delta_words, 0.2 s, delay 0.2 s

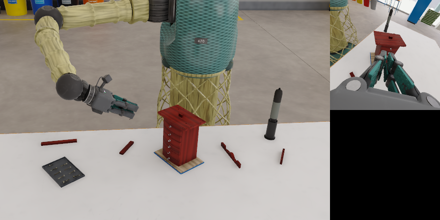R -104 619 1108, 83 49 25, 30 -2 -95, 6. Base. Camera 854, 1 49 87, 100 -3 0

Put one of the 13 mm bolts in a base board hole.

R right 98 up 7 near 4 tipaway 4 cw 6 tipright 17 close 3 B500500500
